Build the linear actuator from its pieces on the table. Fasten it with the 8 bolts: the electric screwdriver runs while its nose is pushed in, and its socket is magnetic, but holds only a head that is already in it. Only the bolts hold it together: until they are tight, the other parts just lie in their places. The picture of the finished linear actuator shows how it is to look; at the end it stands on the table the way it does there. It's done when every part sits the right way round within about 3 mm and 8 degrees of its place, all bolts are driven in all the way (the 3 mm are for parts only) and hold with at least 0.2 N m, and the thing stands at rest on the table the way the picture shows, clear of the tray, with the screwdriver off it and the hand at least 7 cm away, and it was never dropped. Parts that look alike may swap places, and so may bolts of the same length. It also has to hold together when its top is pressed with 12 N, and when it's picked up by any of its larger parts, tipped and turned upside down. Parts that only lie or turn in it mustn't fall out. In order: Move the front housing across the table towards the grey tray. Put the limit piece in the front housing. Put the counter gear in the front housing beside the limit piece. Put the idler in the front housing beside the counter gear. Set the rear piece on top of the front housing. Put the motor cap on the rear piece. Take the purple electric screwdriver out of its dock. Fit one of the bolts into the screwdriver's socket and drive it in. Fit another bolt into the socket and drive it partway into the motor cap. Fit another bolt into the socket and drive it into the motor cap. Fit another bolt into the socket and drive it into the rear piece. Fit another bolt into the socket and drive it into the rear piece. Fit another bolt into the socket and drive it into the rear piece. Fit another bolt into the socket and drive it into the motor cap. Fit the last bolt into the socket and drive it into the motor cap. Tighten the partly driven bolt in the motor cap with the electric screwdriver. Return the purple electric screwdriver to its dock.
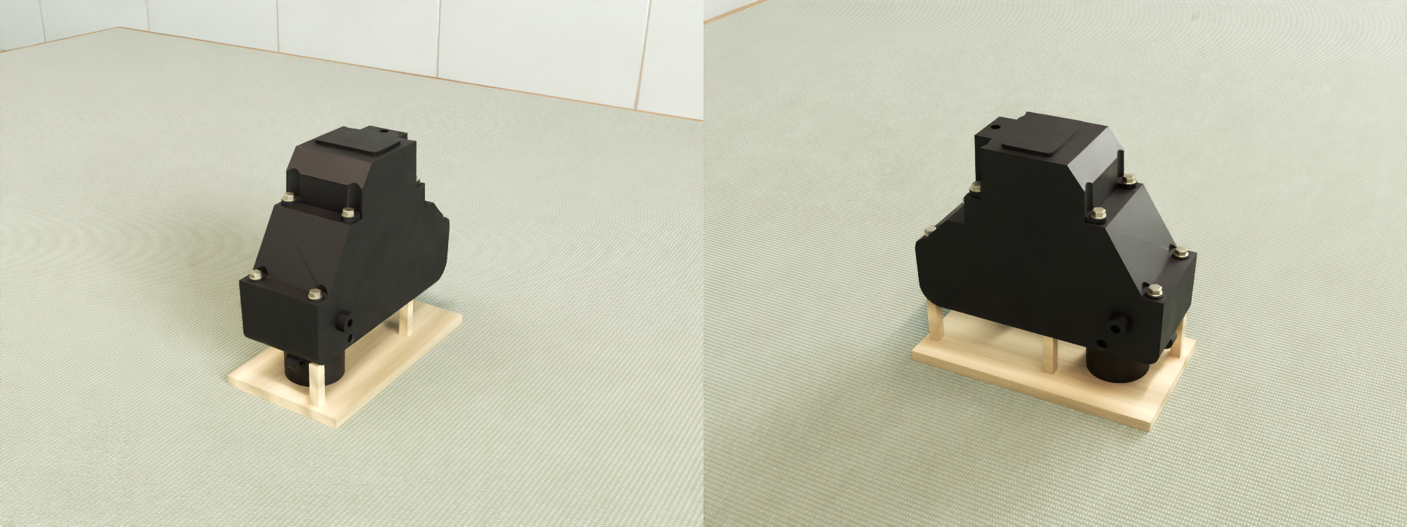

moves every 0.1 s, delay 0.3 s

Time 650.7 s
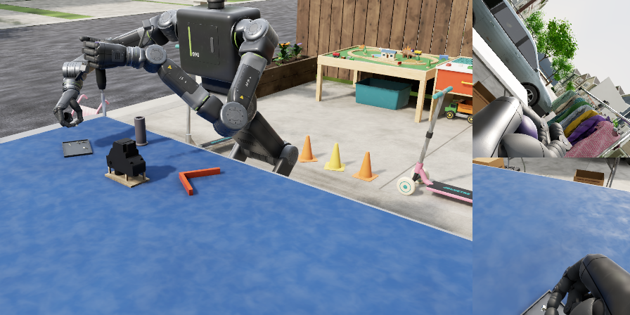C521 R356637674546584471435509424000t518540606i519553608m507544569r490541561l478540556e362591785 L379559637406489532531513594000t536437603i520464570m506466569r491469565l478469560e492618637

R509493496494494486500 L493492520499502500500
R508492496493495487500 L493492520499503499500m499490492l500491488
R509492496493495487500 L493493520r499489490e487495504
R509492495493495487500 L494492521500502499500
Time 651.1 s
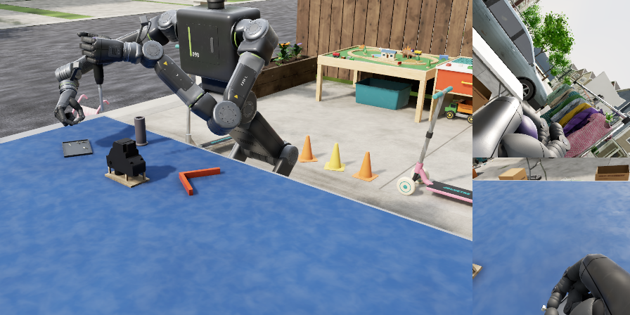C521 R360634673562571467443512419000t518540606i519553608m507544569r490541561l478540556e362592785 L375557645407489536535512593000t536437603i520464570m506466569r491469565l478469560e486618639

R509492495493494487500 L493491521500502500500
R509493496493494487500 L492492521500503500500e486496505
R509492496493494487500 L492494520499503500500m500490492
R509493495493494487500 L494494519499503499500
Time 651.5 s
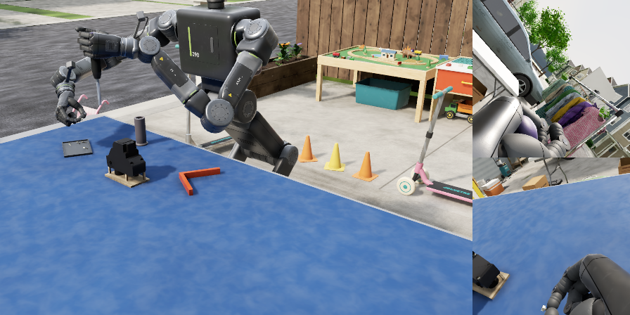C521 R363630671576555466452514414000t518540606i519553608m507544569r490541561l478540556e364597782 L372554654408489539537513592000t536437603i520464570m505466569r491469565l478469560e481617642

R509493495493494487500 L494493519
R510493496494494487500 L494493519500502499500
R510493496494495487500 L495494517500502500500e489494504
R510493496494495486500 L496494515500502500500e493491497
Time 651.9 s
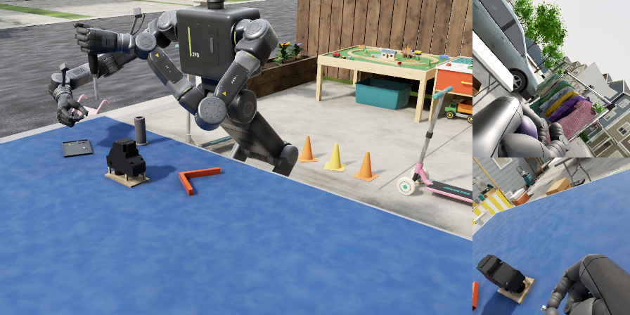C521 R367627669587537469462513409000t518540606i519553608m507544569r490541561l478540556e366603778 L369552662410489542541513590000t536437603i520464570m505466569r491469565l478469560e476616644

R510493495493494486500 L496497513e495491495
R510492495493494487500 L497501511499501499500
R510493495493494487500 L499505507
R510492495493495487500 L501506504500501499500e502502500
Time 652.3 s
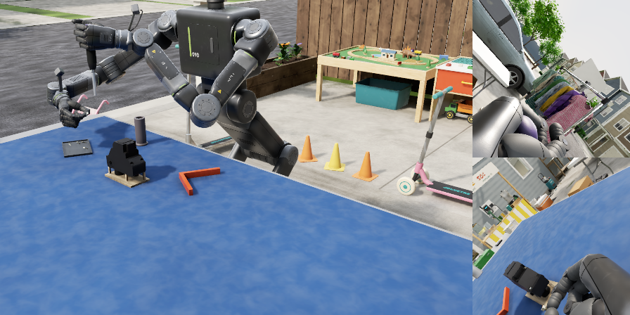C521 R370624668595518473471511405000t518540606i519553608m507544569r490541561l478540556e368608772 L366550669411489545543513589000t536437603i520464570m505466569r491469565l478469560e472614646

R510493495493494487500t499501500 L502506502
R511491494494495488500e512514481 L502505500
R514489494495495489500 L502504500
R516487495496496492500i500498499e512513490 L501503500
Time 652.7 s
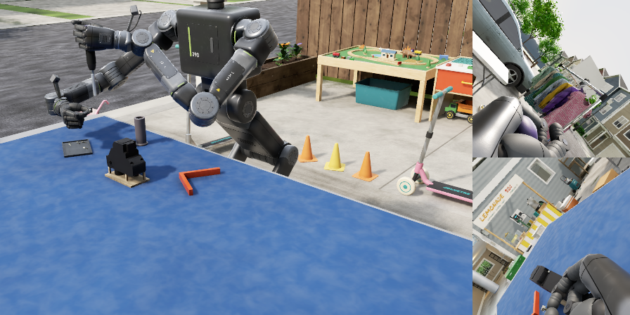C521 R374621666598498480480506402000t518540606i519553608m507544569r490541561l478540556e372613765 L365552672412490546544513589000t536437603i520464570m505466569r491469565l478469560e471613646

R513487498497498496500 L502503500
R510491499 L502502501
R505495500e503503501 L502501501m500490492
R503497500t501501499
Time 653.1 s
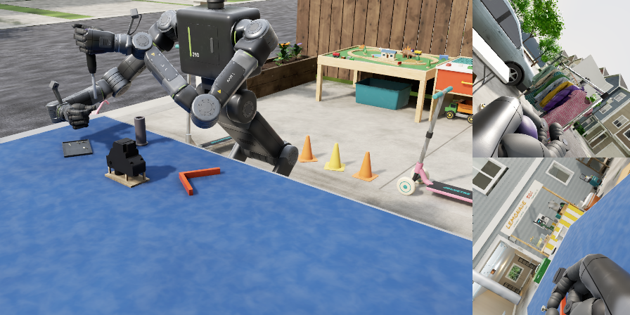C521 R378617664598482487487501401000t517540606i519553608m507544569r490541561l478540556e376618759 L365555672412489546545512589000t536437603i520464570m505466569r491469565l478469560e472615647

R502498500 Lr499489491
hold
hold
hold
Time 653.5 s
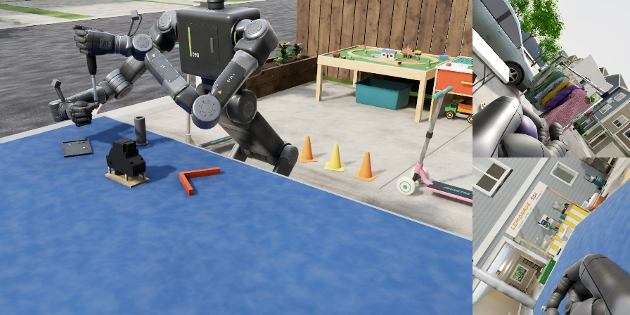C521 R380615663597481488488500401000t517540606i519553608m507544569r490541561l478540556e378620759 L365556672412490546545512589000t536437603i520464570m505466569r491469565l478469560e473615647

hold
hold
hold
hold
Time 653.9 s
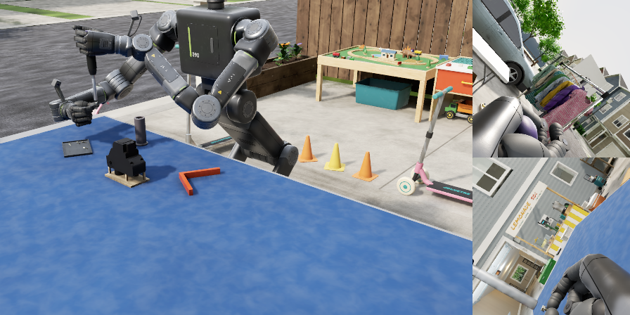C521 R381614663597481488488500401000t517540606i519553608m507544569r490541561l478540556e378620759 L365556672412490546545512589000t536437603i520464570m505466569r491469565l478469560e473615647

hold
Lr499489490
hold
hold
hold
Ll500491489
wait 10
Ll500492488
hold
hold
hold
hold
hold
hold
hold
Ll501491488
hold
hold
hold
Lm500489493
Rt500502499
hold
Lm500490492
hold
hold
hold
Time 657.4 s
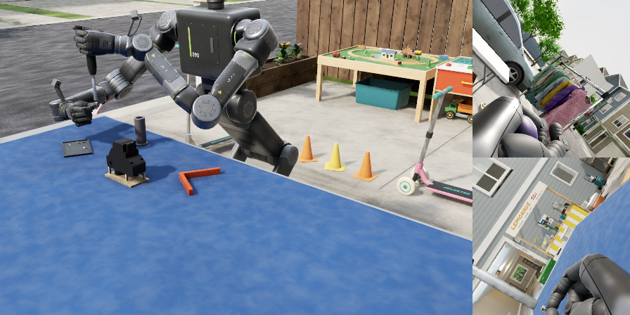C521 R381614663597481488488500401000t517540606i519553608m507544569r490541561l478540556e378620759 L365556672412490546545512589000t536437603i520464570m506465569r491469565l478469560e473615647

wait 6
Ll500492487
hold
hold
hold
hold
Li501490486
hold
hold
hold
Ri500499500 Lr499490490
hold
hold
hold
hold
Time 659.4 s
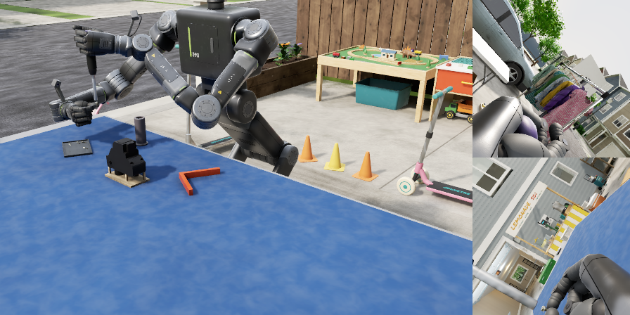C521 R381614663597481488488500401000t517540606i519553608m507544569r490541561l478540556e378620759 L365556672412490546545512589000t536436603i519464570m506465569r491469565l478469560e473615647

Lm499490492
Ll501491488
hold
Ri500498499
Lm500490492
Li502490485
hold
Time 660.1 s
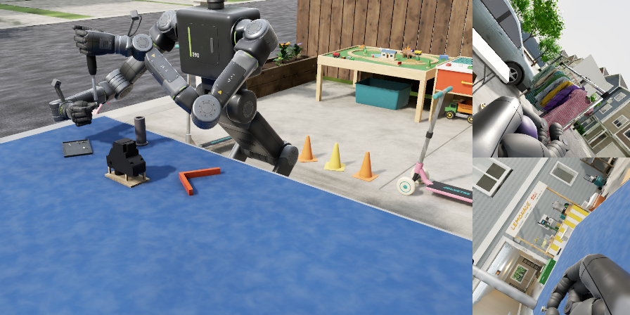C521 R381614663597481488488500401000t517541606i519553608m507544569r490541561l478540556e378620759 L365556672412490546545512589000t536436603i519464570m505466569r491469565l478469560e473615647

hold
hold
hold
Rt501501500
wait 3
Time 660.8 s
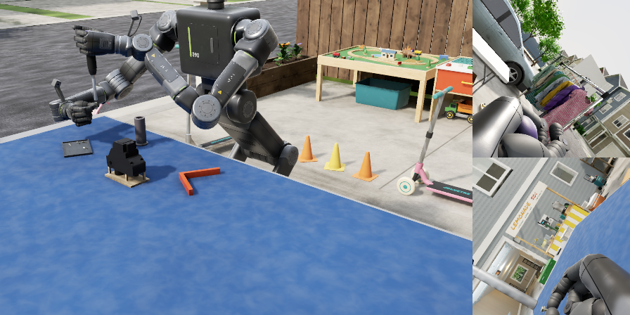C521 R381614663597481488488500401000t517541606i519553608m507544569r490541561l478540556e378620759 L365556672412490546545512589000t536437603i520464570m505466569r491469565l478469560e473615647

Rt500502499
hold
Ll500491488
hold
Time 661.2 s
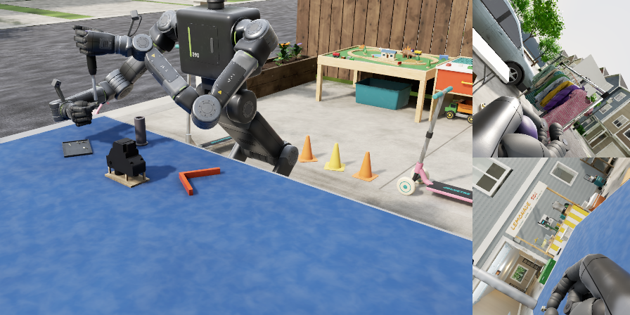C521 R381614663597481488488500401000t518540606i519553608m507544569r490541561l478540556e378620759 L365556672412490546545512589000t536437603i520464570m505466569r491469565l478469560e473615647

hold
Lm500490492
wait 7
Lr498489490
hold
hold
Li502490486
hold
hold
Lr499489491
hold
L503498499499499501500
L505498498499497502500
L508498498500494503500e502506506
L510497498500493504500r499489490e503505503
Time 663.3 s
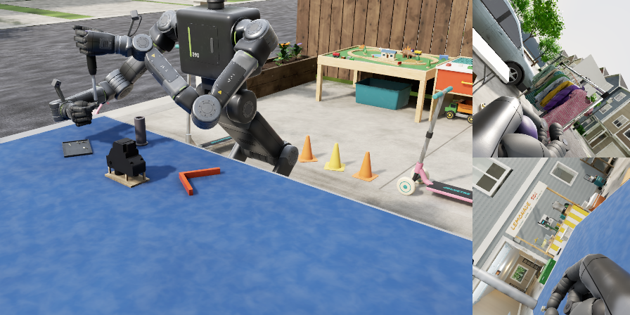C521 R381614663597481488488500401000t517540606i519553608m507544569r490541561l478540556e378620759 L365556672412490546545512589000t536437603i520464570m505466569r491469565l478469560e473615647

L511498498500492505500e504503501
L511498498500491506500e504503500
L512498498500491506500e502505504
L511499498500491505500e502505505
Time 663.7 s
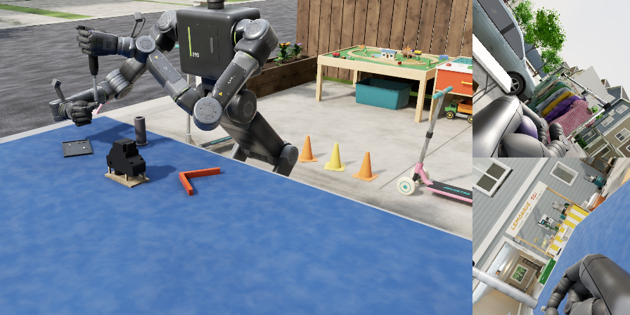C521 R381614663597481488488500401000t517540606i519553608m507544569r490541561l478540556e378620759 L367556671409485539537515592000t536437603i520464570m505466569r491469565l478469560e474618649

L511499498500491505500e502503503
L511498498500491505500e501503503
L510499498500493505500e501504503
L508499498500494504500e500502502
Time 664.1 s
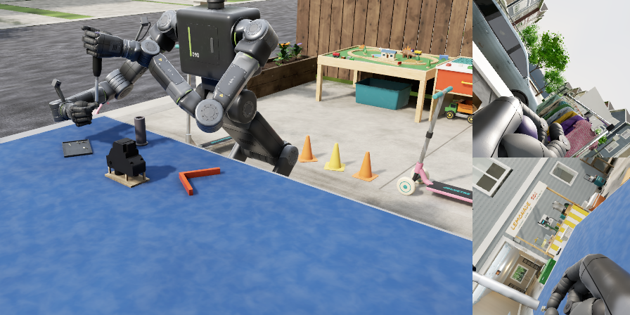C521 R381614663597481488488500401000t517540606i519553608m507544569r490541561l478540556e378620759 L371555669406478527524517596000t536437603i520464570m505466569r491469565l478469560e475620650

L506498499
Ll500491489
L502498500500500500500
hold
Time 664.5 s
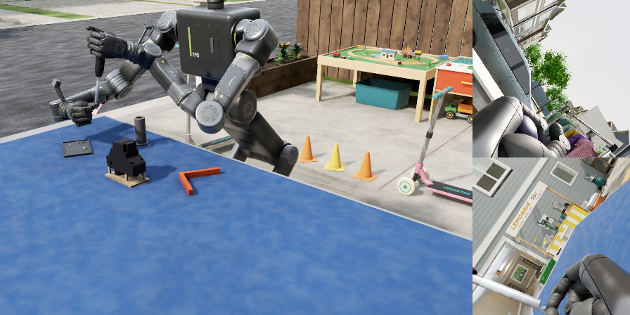C521 R381614663597481488488500401000t517540606i519553608m507544569r490541561l478540556e378620759 L374555668406471518514518597000t536437603i520464570m505466569r491469565l478469560e476621651

hold
hold
Li501490485
hold
hold
hold
hold
hold
Ll500491488
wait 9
Li502490485
hold
Lr500490490
hold
hold
hold
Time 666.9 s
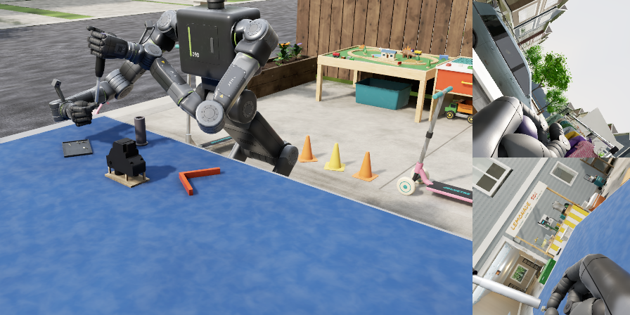C521 R381614663597481488488500401000t517540606i519553608m507544569r490541561l478540556e378620759 L374555668406471518513518598000t536437603i520464570m505466569r491469565l478469560e476621651

hold
Lr499490490
hold
hold
Ll501492487
Ri501498498
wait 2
Rt500501500i500498499
Lr498489490
hold
Rt500502499 Ll500491488
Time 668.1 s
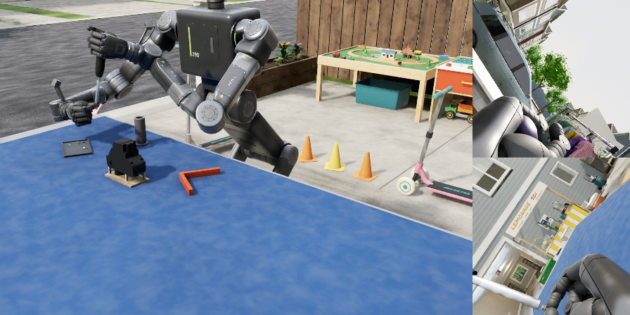C521 R381614663597481488488500401000t517540606i520553608m507544569r490541561l478540556e378620759 L374555668406471518513518598000t536437603i520464570m506466569r491469565l478469560e476621651

hold
hold
hold
hold
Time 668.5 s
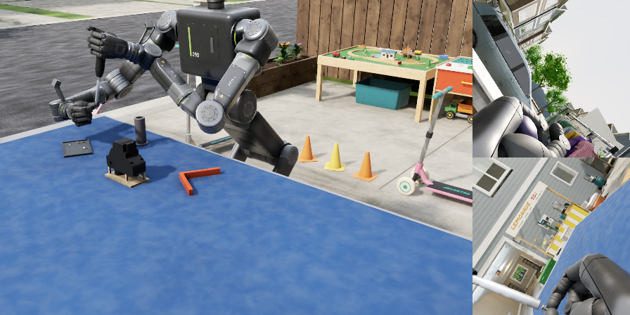C521 R381614663597481488488500401000t517540606i519552608m507544569r490541561l478540556e378620759 L374555668406471518513518598000t536437603i520464569m506466569r491469565l478469560e476621651

hold
Lr499489490
hold
hold
hold
Ll501491488
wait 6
Ll500491489
hold
hold
hold
Ri500499500
hold
Li501490486
hold
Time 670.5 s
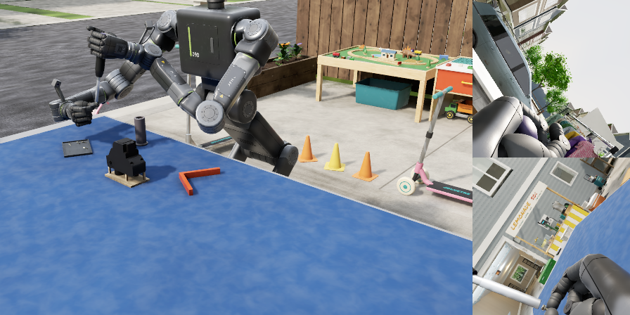C521 R381614663597481488488500401000t517540606i519552608m507544569r490541561l478540556e378620759 L374555668406471518513518598000t536437603i520464570m506466569r491469565l478469560e476621651

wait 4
Li502490486
hold
hold
hold
Lr500489490
hold
hold
hold
Lm500490493r499489490
hold
hold
hold
Ll500492488
Lr498489490
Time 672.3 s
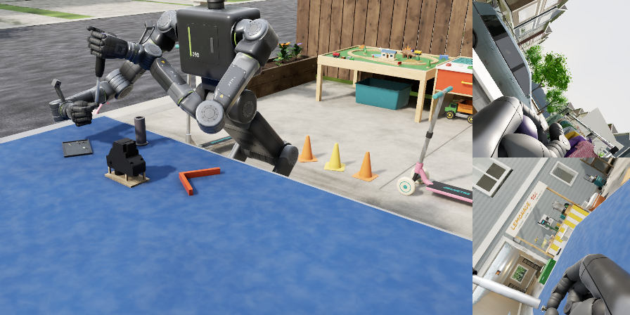C521 R381614663597481488488500401000t517540606i519553608m507544569r490541561l478540556e378620759 L374555668406471518513518598000t536437603i520464570m505465569r491469565l478469560e476621651

hold
hold
hold
Lm499490492
hold
hold
Lm500490492
hold
hold
hold
Li501491485
hold
Lr499489490l501491488
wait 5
R501498500501499500500
R501498499501498500500 Li502490485
R501498499501497500500
R501498499500497500500 Lm500490492
R501497499
hold
R502497500
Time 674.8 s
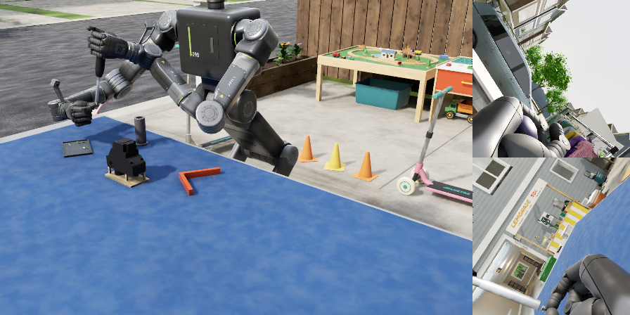C521 R380614663598481490490501401000t517540606i519553608m507544569r490541561l478540556e377619758 L374555668406471518513518598000t536437603i520464570m505465569r491469565l478469560e476621651

hold
hold
R501498501
hold
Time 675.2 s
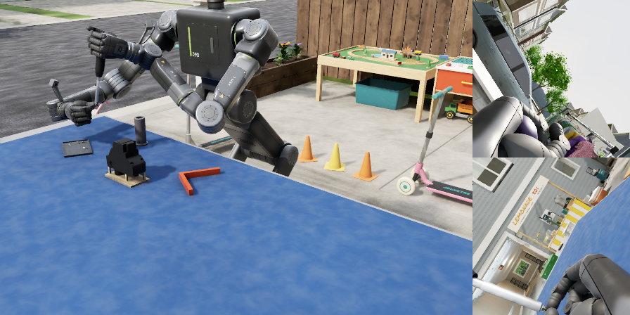C521 R380614663598481491491501400000t517540606i519553608m507544569r490541561l478540556e377619757 L374555668406471518513518598000t536437603i520464570m505465569r491469565l478469560e476621651

R502497500
hold
hold
hold
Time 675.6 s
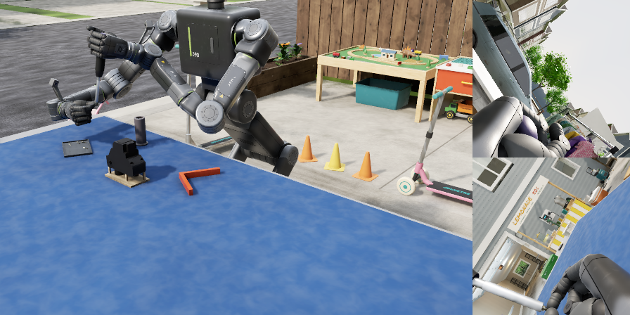C521 R380613663598481491491501400000t517540606i519553608m507544569r490541561l478540556e377619757 L374555668406471518513518598000t536437603i520464570m505465569r491469565l478469560e476621651

Ll500492487
R501499500 Lm500490491r500489490
hold
hold
hold
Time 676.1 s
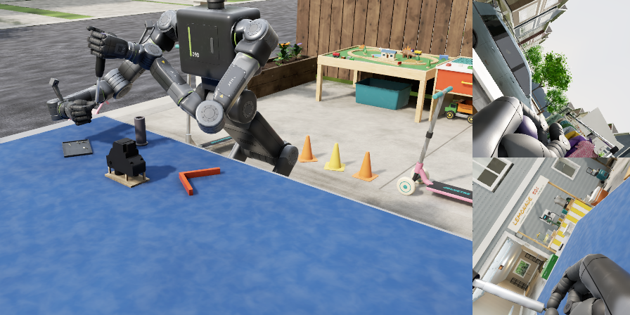C521 R380613663598481491491501400000t517540606i519553608m507544569r490541561l478540556e377619757 L374555668406471518513518598000t536437603i520464570m505466569r491469565l478469560e476621651

Lm500490492
R502498501 Lr499489490l500491488
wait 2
R502498500 Lr498489490
hold
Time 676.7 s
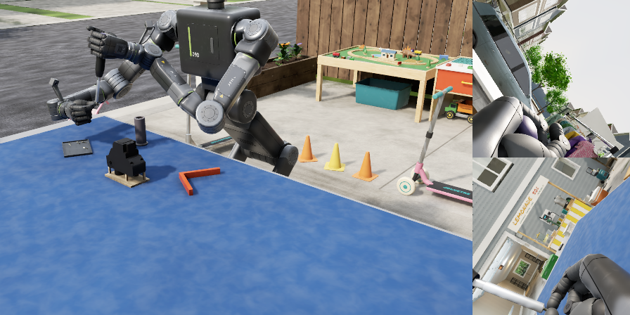C521 R380613663598481491491501400000t517540606i519553608m507544569r490541561l478540556e377619757 L374555668406471518513518598000t536437603i520464569m506466569r492469565l478469560e476621651

R501500500
R501501500
R500503500
R500505500
R500505500 Ll501491488
R500504500
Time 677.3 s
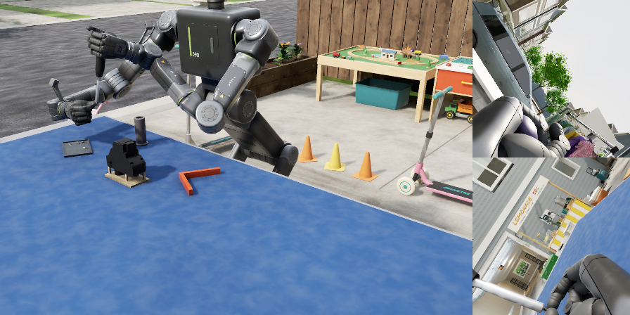C521 R380613663598480491491501400000t517540606i519553608m507544569r490541561l478540556e377619757 L374555668406471518513518598000t536437603i520464569m506466569r491469565l478469560e476621651

R501502500
Ri500498499
R501499500 Li501490486
R501499500
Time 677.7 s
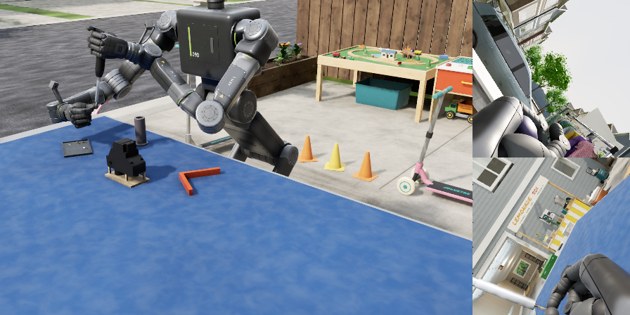C521 R380616663598481491491501400000t517541606i519553608m507544569r490541561l478540556e377619756 L374555668406471518513518598000t536437603i520464569m506466569r491469565l478469560e476621652

hold
hold
hold
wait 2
Lr499489490l500491489
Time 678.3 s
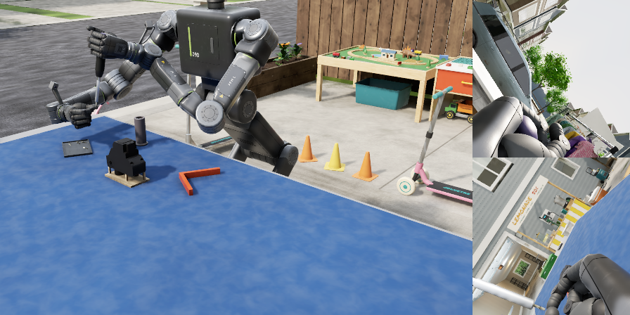C521 R380616663598481491491501400000t517541606i519552608m507544569r490541561l478540556e377619756 L374555668406471518513518598000t536437603i520464570m506466569r491469565l478469560e476621652

hold
Li502490486
Lm499490492
hold
hold
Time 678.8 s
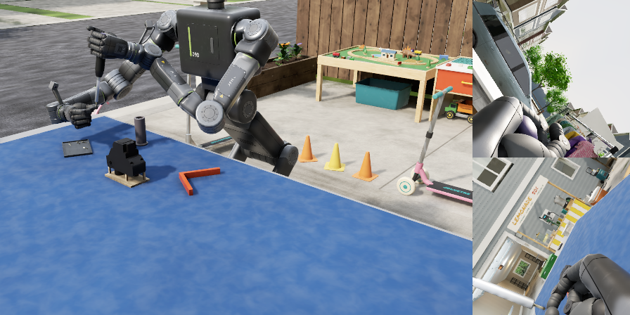C521 R380616663598481491491501400000t517541606i519552608m507544569r490541561l478540556e377619756 L374555668406471518513518598000t536437603i520464570m506466569r491469565l478469560e476621651

hold
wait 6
Lm500490492
hold
hold
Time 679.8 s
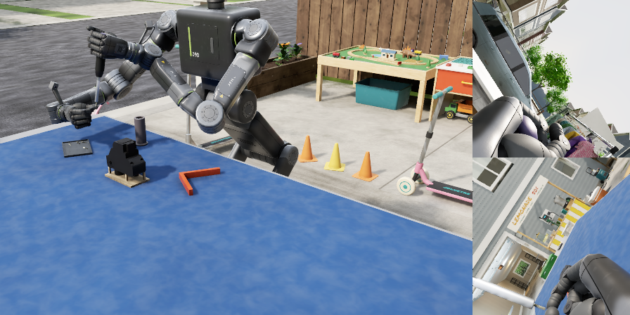C521 R380616663598481491491501400000t517541606i519552608m507544569r490541561l478540556e377619756 L374555668406471518513518598000t536437603i520464570m505466569r491469565l478469560e476621651

hold
hold
Ll500492488
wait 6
Lm500490492
hold
hold
Ll501491488
hold
hold
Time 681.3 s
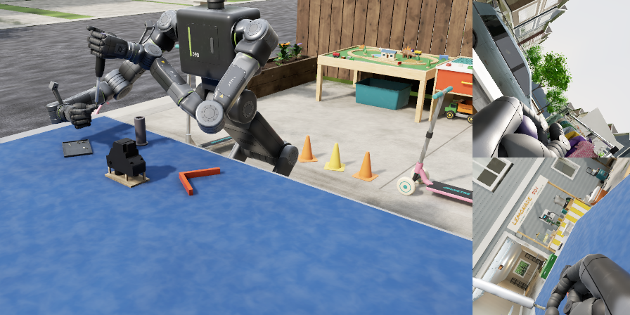C521 R380616663598481491491501400000t517541606i519552608m507544569r490541561l478540556e377619756 L374555668406471518513518598000t536437603i520464570m505466569r491469565l478469560e476621651

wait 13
Ll500492488
hold
hold
hold
hold
hold
hold
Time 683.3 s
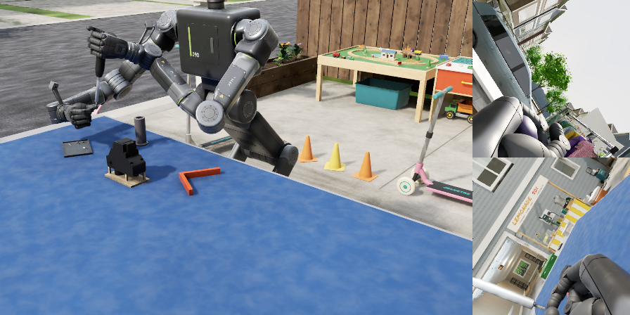C521 R380616663598481491491501400000t517541606i519552608m507544569r490541561l478540556e377619756 L374555668406471518513518598000t536437603i520464570m505466569r491469565l478469560e476621651

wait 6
Li501490485
hold
hold
hold
hold
hold
